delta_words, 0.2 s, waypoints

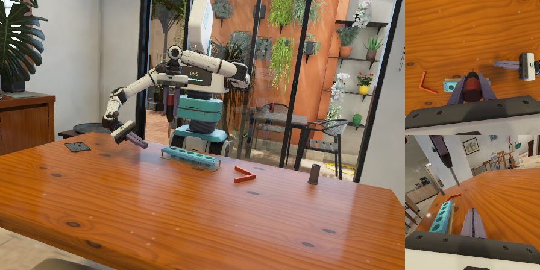R -241 411 1382, 82 27 -50, -57 48 -67, 2. L -123 229 1334, 1 100 0, -94 0 33, 35. Base. Camera 500, 2 23 97, 100 -10 0

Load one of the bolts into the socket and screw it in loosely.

R right 44 up 6 near 15 tipnear 19 ccw 4 tipleft 1 close 2 L up 1 tipaway 0 close 35 B500500500
